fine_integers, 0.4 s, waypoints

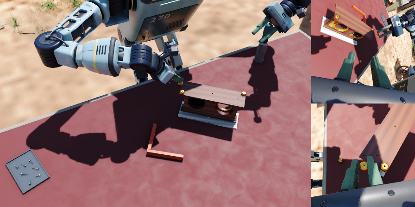R 446 -145 930, 0 71 -71, 100 0 0, 17. L 471 177 1031, 10 -85 -51, -62 -45 64, 32. Base. Camera 1165 -598 1727, -60 30 -74, 44 90 0
44601,-14540,92998,-17605,-17581,-7232,1692,47107,17707,103059,20481,-6572,5008,3184,0,0,0

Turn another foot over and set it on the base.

44558,-14015,92579,-17635,-17564,-7224,0,47134,17636,103068,20472,-6580,5005,3184,1,-38,-1
